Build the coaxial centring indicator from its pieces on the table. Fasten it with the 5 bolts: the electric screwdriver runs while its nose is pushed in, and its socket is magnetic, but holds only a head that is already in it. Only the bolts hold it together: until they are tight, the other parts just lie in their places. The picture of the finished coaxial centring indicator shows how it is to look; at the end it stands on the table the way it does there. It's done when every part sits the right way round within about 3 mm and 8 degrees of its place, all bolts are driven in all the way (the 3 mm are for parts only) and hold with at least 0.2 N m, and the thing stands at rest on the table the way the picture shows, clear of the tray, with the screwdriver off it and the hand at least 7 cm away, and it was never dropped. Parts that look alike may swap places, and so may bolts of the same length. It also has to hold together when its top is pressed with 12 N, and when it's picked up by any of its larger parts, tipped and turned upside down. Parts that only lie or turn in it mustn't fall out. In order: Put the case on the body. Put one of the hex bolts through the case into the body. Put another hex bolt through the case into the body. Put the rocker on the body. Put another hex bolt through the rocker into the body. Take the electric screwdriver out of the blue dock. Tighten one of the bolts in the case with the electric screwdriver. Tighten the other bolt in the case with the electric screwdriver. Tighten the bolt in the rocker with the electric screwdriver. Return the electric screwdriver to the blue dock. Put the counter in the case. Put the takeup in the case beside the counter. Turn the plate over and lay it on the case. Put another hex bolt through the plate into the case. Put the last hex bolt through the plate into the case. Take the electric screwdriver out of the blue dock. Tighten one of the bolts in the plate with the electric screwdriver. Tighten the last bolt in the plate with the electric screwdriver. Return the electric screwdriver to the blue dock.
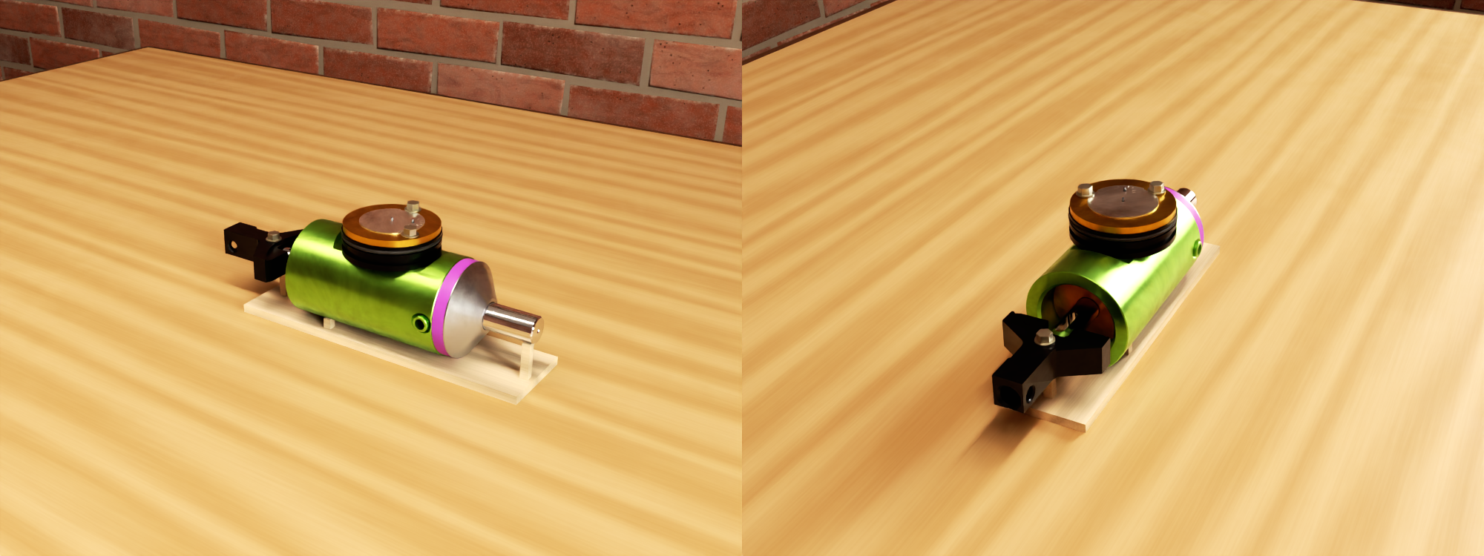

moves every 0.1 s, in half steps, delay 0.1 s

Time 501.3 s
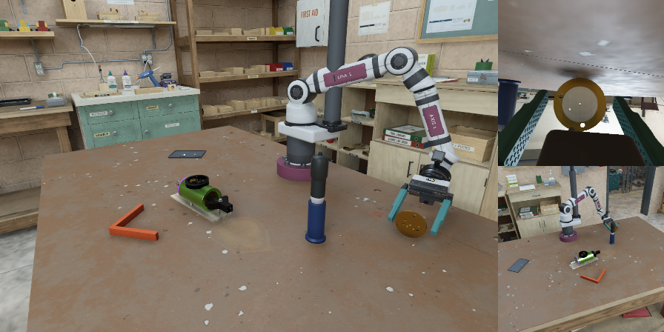C521 R591596400438542434573500431080

R500500500500500500460
R501500498500500500490
R500500500500500500490
R500500500500500500490
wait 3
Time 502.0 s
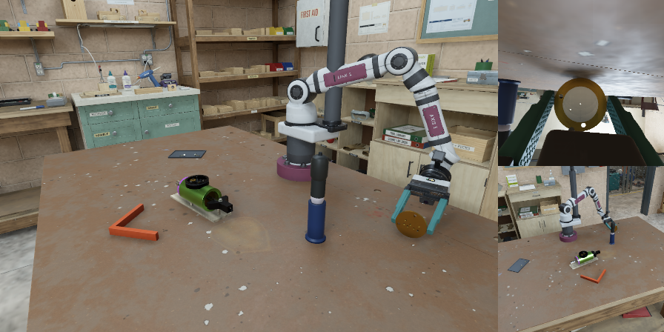C521 R591596400437542434573500431065

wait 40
R500498500
R498492499
R496482499498502499500
R488466499494508495500
R481454498489518489500
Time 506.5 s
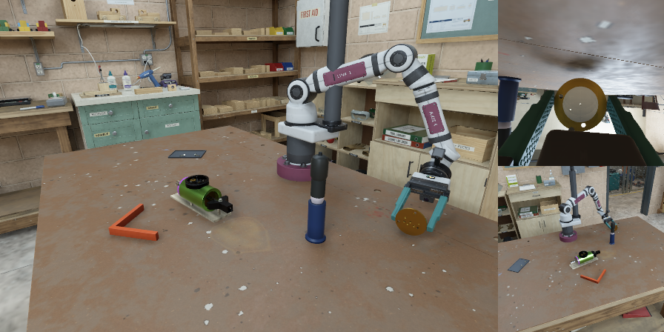C521 R591593400437542434572499430065

R470444499480532480500
R459436504473544473500
R449436506467552471500
R444440510465556470500
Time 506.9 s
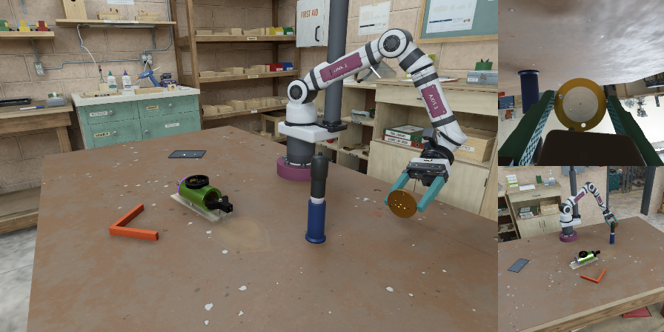C521 R583581400429544445550476417065

R442444513464558472500
R442448516463558473500
R442452518464560474500
R444456522464560477500
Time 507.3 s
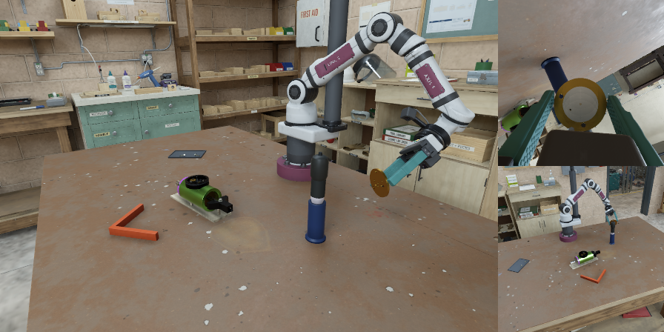C521 R571569402421550465504447416065

R446460527465562480500
R449462529465562480500
R451466530465562483500
R451472533465564486500
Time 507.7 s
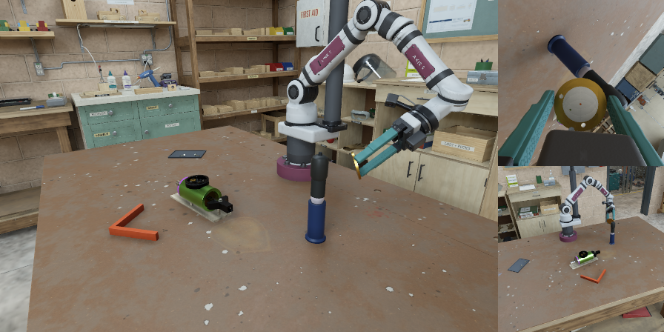C521 R559561408419558488459431441065

R453476534467566487500
R457476535469564488500
R462478536471566492500
R463480537471568495500
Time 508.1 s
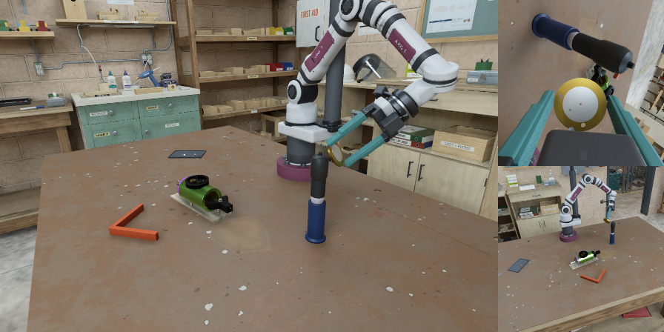C521 R549555415426566511433427485065

R464484536472568496500
R466486534474568497500
R467488533474568500500
R469490529476568502500
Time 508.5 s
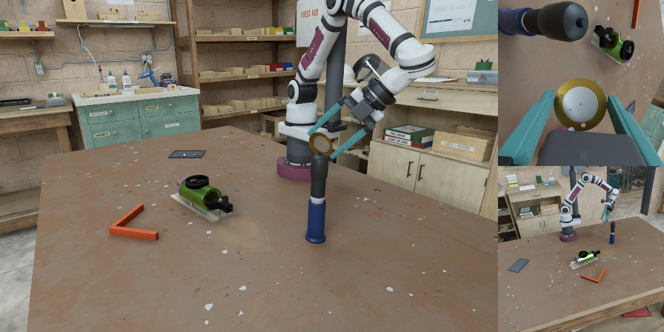C521 R541552423440573531436432535065

R471492528479568504500
R472494526481570505500
R473494525482570506500
R473496525485570509500
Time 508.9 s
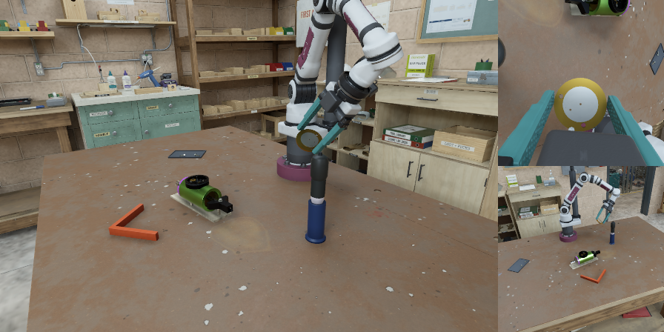C521 R535551429459579546467440573065

R473498522487570510500
R472500519489570511500
R471502518492570514500
R468504515493570515500
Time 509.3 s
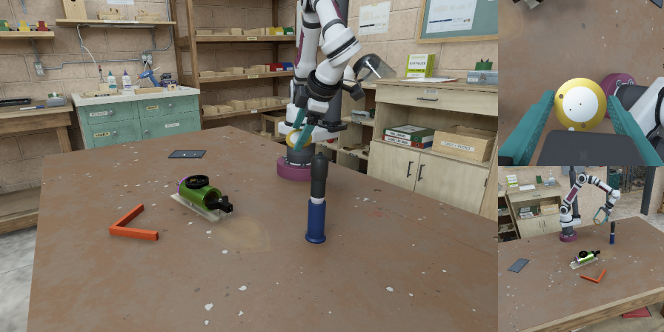C521 R529551433480581555514447584065

R466506511493570515500
R463508512496572515500
R459510511499572517500
R454514510501570518500
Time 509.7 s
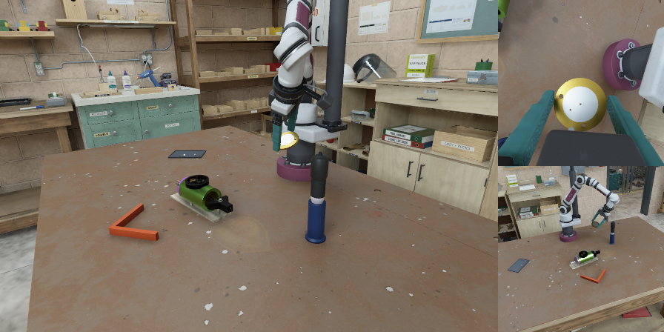C521 R521552436503582557562454564065

R449518511502570517500
R444520510504572518500
R439522510505572519500
R435524512507570521500
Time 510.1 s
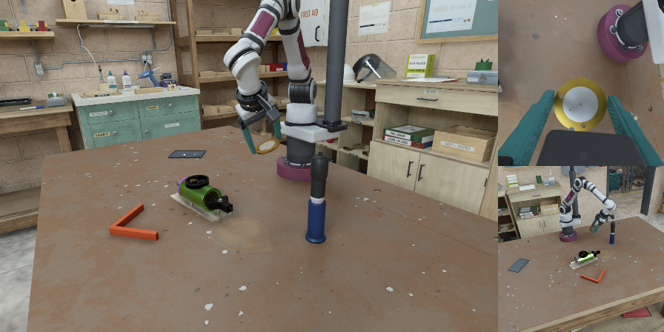C521 R509556438522583552591464520065

R429528513508570519500
R420530514510572520500
R414532516508570522500
R408534520508568522500
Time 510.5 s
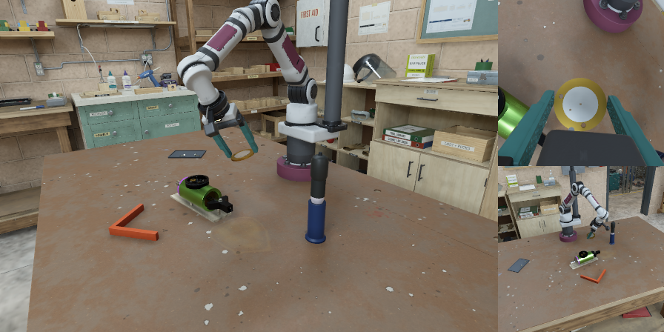C521 R493563441536584541591477466065

R404536522510564523500
R403536523509560525500
R412532522506552522500
R425526518504540518500
